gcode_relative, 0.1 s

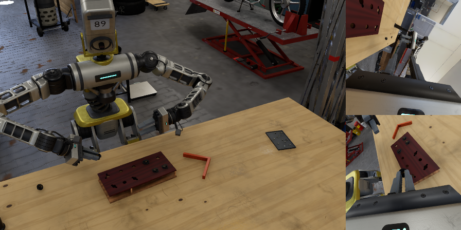R 368 -162 934, 0 79 -62, 93 -23 -30, 9. L 352 49 983, 0 -99 -15, 18 -15 97, 34. Base. Camera 1405 -361 1794, -74 39 -55, 47 88 0

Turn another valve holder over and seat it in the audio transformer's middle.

T1 G91 G1 X-3.3 Y21.6 Z8.6 A5.3 B0.8 C-0.5 S6.3
T2 G91 G1 X-1.5 Y-2.3 Z2.9 A-2.0 B-0.4 C0.1 S33.8
